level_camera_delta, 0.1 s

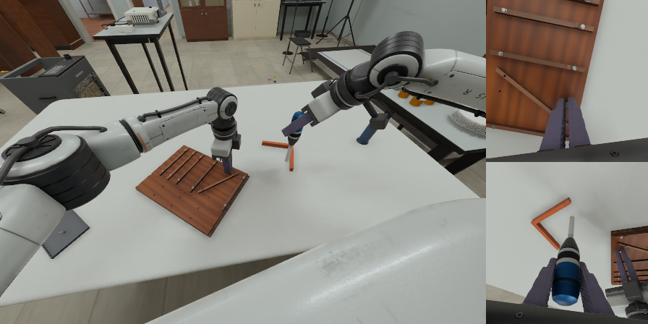R 148 311 393, -34 84 42, -78 0 -63, 37. L -53 467 357, -1 100 0, 18 0 98, 6. Base. Head -20 50. Camera 497, 0 77 64, 100 0 0

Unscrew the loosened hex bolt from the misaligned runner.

R500500499500500500490 L500500499500446500494 B500500500
